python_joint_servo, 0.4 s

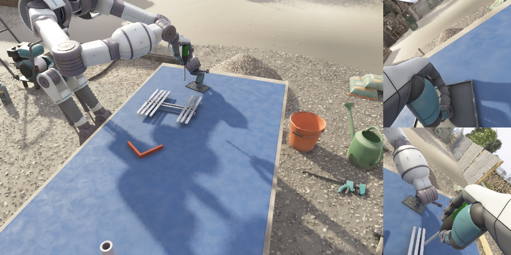R joints 101 43 -79 100 94 -50 -19, 748 -24 328, 13 13 -98, 33 93 17, 21, tips 22 38 153, 34 78 155, 9 81 154. L joints 81 35 -83 80 41 -105 137, 751 302 2, 0 4 -100, 3 -100 -4, 0, tips 24 -49 133, 28 -64 135, 9 -55 87. Torso joints 495. Base. Camera 1220 -1434 968, -23 77 -59, 95 30 2
right.servo_j([1.770, 0.751, -1.377, 1.740, 1.632, -0.864, -0.335])
right.gripper.move(0.021)
right.move_thumb(0.022, 0.038, 0.153)
right.move_index(0.034, 0.078, 0.155)
right.move_middle(0.009, 0.081, 0.154)
left.servo_j([1.414, 0.615, -1.445, 1.391, 0.722, -1.832, 2.400])
left.gripper.move(0.000)
left.move_thumb(0.024, -0.049, 0.133)
left.move_index(0.028, -0.064, 0.135)
left.move_middle(0.009, -0.055, 0.087)
torso.move(0.495)
base.move(0.000, 0.000, 0.000)

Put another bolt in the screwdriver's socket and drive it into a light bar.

right.servo_j([1.771, 0.751, -1.377, 1.741, 1.632, -0.865, -0.334])
right.gripper.move(0.006)
right.move_thumb(0.024, 0.060, 0.146)
right.move_index(0.032, 0.066, 0.151)
right.move_middle(0.008, 0.070, 0.149)
left.move_thumb(0.025, -0.054, 0.131)
left.move_index(0.029, -0.061, 0.134)
left.move_middle(0.009, -0.055, 0.083)
